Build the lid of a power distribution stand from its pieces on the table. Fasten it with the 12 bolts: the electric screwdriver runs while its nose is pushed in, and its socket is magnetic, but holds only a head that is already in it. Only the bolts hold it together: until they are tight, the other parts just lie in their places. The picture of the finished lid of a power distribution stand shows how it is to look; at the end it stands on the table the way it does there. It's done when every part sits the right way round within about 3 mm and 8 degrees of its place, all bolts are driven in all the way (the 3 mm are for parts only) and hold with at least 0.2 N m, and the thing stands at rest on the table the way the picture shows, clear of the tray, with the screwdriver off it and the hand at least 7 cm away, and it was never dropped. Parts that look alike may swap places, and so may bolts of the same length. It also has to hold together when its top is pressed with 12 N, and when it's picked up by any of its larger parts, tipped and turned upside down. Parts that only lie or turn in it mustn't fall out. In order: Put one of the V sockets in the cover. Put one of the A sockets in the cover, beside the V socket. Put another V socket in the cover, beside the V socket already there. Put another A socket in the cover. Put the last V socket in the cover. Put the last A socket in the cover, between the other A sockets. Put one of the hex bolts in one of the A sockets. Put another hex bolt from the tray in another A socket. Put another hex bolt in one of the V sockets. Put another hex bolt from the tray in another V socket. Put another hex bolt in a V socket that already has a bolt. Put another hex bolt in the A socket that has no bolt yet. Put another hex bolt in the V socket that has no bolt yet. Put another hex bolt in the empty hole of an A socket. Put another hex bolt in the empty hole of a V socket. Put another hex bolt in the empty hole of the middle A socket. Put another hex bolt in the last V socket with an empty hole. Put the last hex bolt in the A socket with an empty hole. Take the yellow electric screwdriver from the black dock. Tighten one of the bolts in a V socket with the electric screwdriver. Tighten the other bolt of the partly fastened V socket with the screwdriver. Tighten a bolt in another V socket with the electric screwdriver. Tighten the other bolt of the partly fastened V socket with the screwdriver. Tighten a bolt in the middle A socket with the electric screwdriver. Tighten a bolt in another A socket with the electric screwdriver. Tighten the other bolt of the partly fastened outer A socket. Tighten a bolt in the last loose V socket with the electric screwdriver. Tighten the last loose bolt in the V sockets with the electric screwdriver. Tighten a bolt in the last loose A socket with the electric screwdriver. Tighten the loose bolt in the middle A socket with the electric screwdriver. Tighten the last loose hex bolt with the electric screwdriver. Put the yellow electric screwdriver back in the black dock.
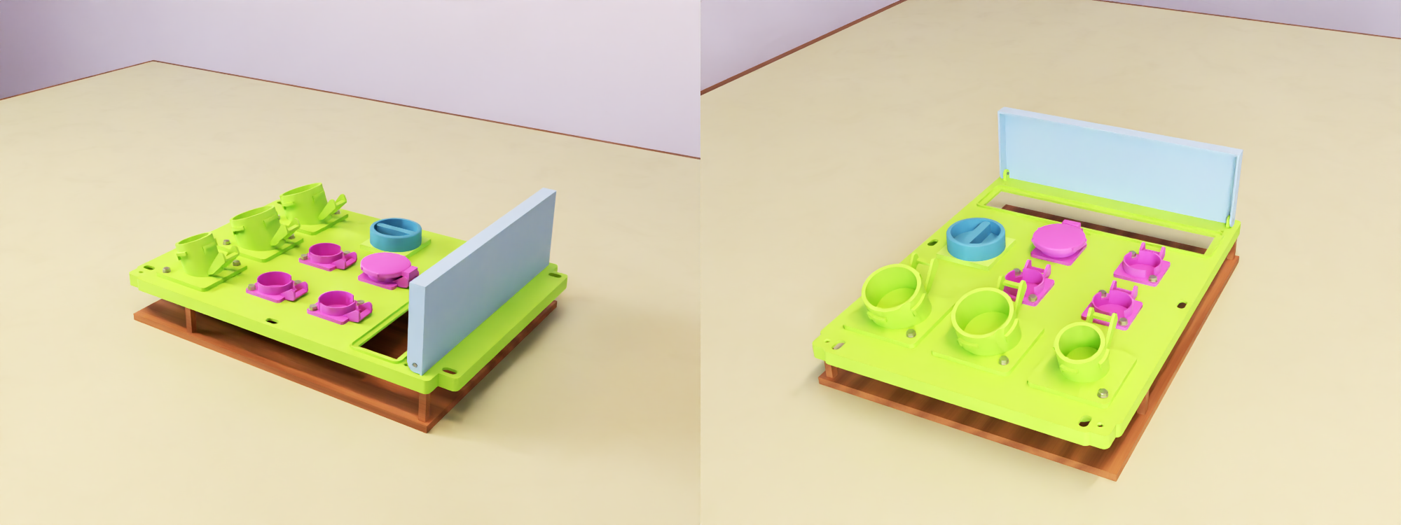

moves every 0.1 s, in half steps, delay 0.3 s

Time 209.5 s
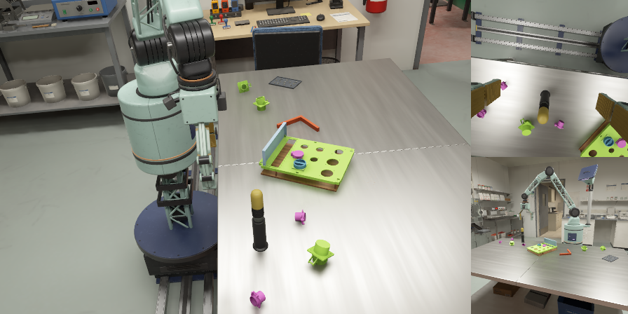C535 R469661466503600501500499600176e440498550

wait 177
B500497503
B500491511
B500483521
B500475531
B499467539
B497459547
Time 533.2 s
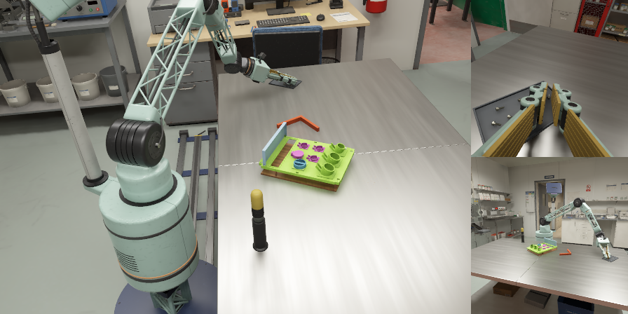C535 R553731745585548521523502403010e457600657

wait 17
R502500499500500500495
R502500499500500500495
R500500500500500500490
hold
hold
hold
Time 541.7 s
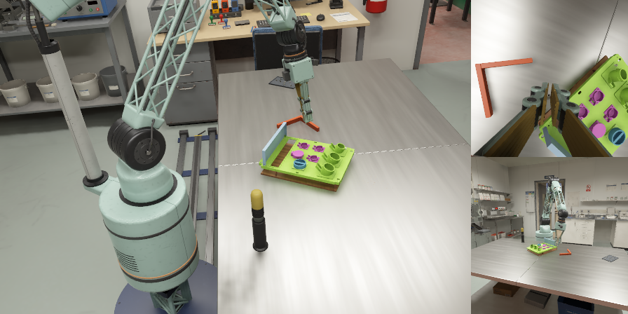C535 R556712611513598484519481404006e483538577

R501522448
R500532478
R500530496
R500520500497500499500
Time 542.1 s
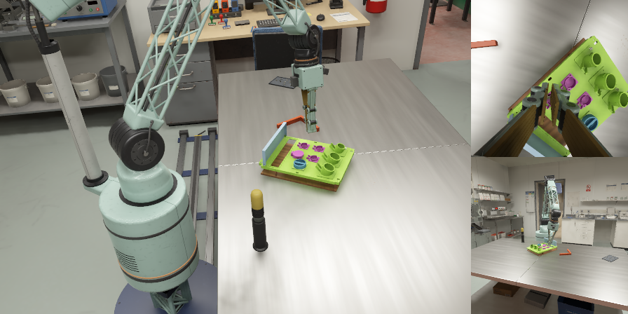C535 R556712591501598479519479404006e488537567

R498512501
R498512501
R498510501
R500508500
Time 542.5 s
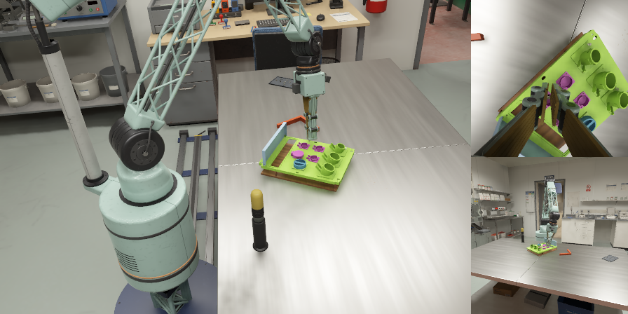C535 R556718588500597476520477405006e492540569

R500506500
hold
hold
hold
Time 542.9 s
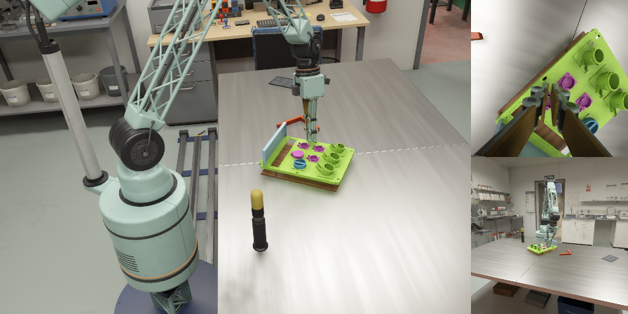C535 R556720588500597476519477405006e493541570

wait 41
R500504500
R502506499
R502506499
hold
R500502500501500502500
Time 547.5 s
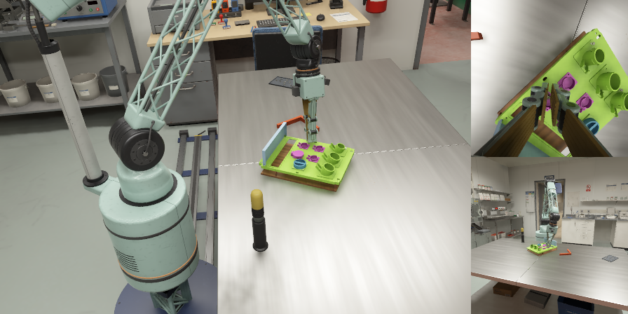C535 R556720588500597477519477405006e494542570

R500502500
R500502500503500505500
R500502500504502504500
R499502498504502504500
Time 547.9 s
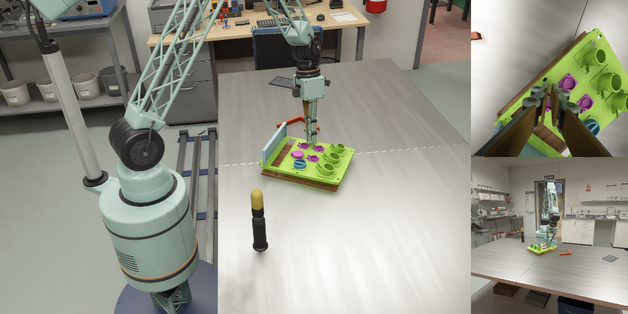C535 R556721588500597477520477405006e494542570

R499502498504502507500
R502502499504502512500
R504504500504502516500
R506504499504504521500
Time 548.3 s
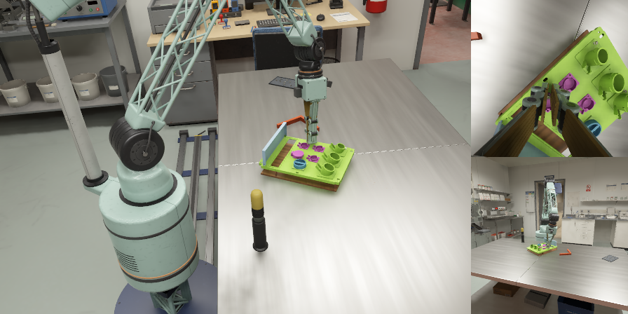C535 R556722588497598479519480404006e496543569

R506506499503504519500
R504504500502502513500
R500502500
hold
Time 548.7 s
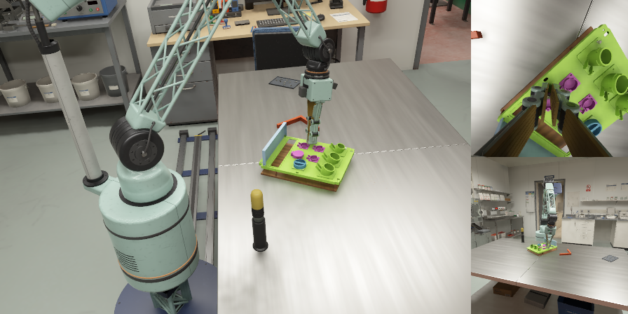C535 R557722588487597481520484403006e501546568

hold
hold
hold
hold
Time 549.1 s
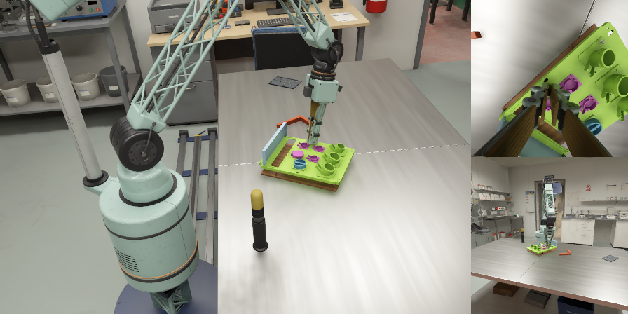C535 R557723588481597482520486403006e504548567

hold
R500500500500500500514
R500500500500500500504
hold
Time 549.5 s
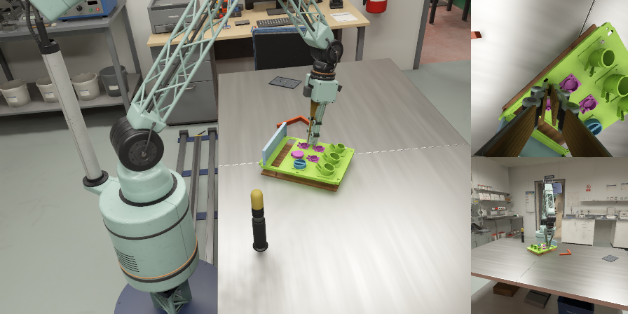C535 R557723588481597482520486403006e504548567

hold
hold
hold
hold
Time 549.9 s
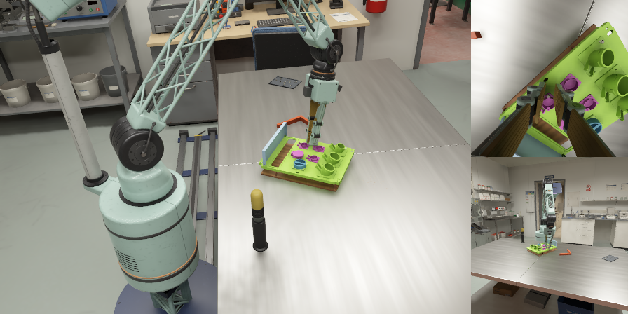C535 R557723588481597482520486403019e504548567

hold
hold
hold
hold
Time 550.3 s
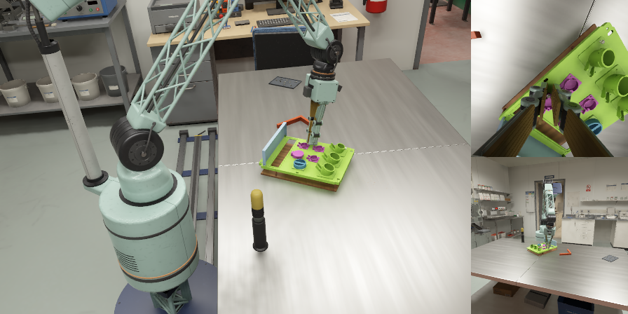C535 R557723588481597482520486403010e504548567

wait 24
R500498500
R501492502
R501486502
R502476504
R503468505498502501524
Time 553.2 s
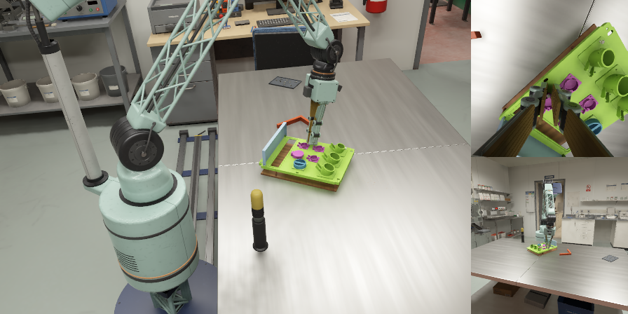C535 R557722588481597482520486403010e504548567

R501470506489506496500
R497478504479512493500
R493484504471516492500
R492486502471518490500
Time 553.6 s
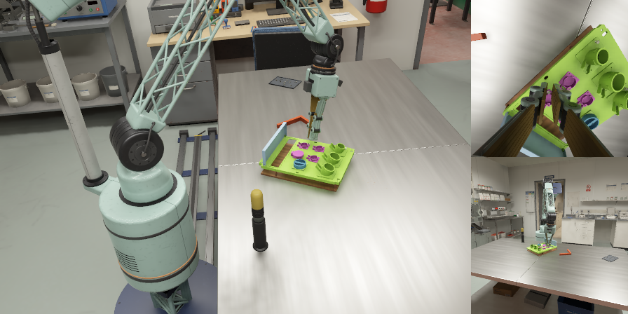C535 R558717589481596481519485403010e502546566

R492488502473516491500
R491488500476514492500
R495492498482510495500
R496494500487506497500
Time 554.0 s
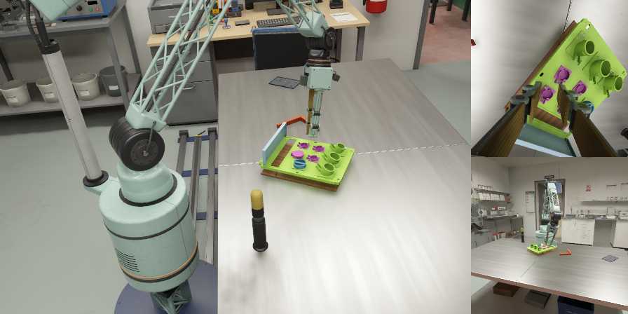C535 R557714589484593466506467406034e499546573

R497498499493502499500
R498500501
hold
hold
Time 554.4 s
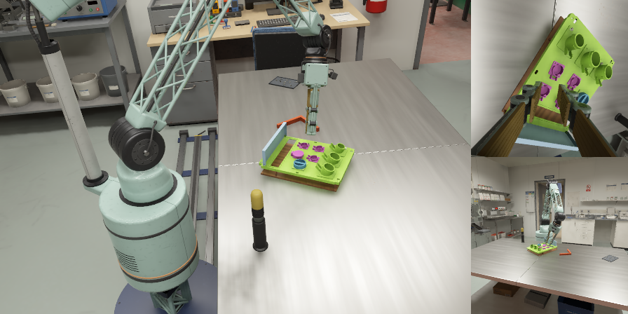C535 R556712589485589457498457410034e498548578

hold
B502501500
B506504500
B511508500
B517512500
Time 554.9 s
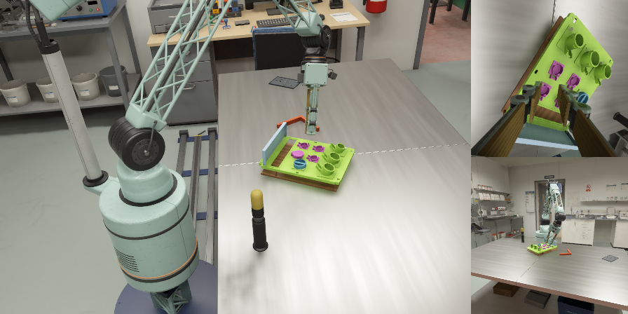C535 R556712589485589457499456410034e498549579

B523516500
B528519500
B533523500
B538526499
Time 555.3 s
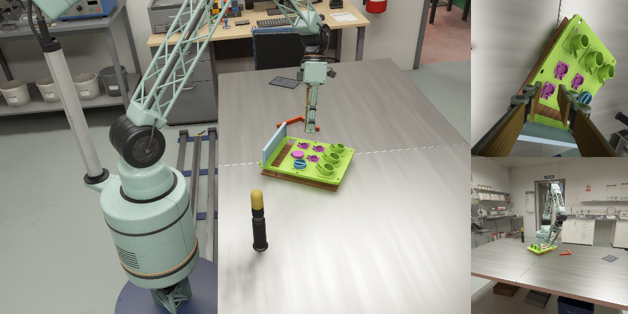C535 R555712594485589457499456410034e498549584

B542529499
B546532500
B549535500
B553537500
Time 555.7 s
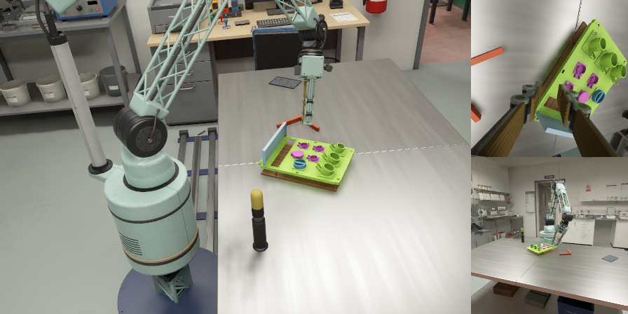C535 R555712610485589457498456410034e497549600

B556538500
B558540500
B560542499
B561543499
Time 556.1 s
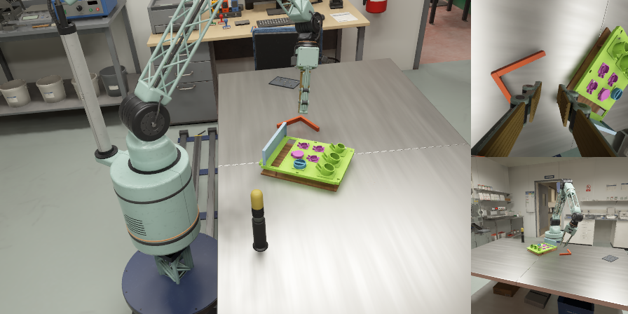C535 R554712634485589457498456410034e497549625

B562544500
B563544500
B563543500
B562543499
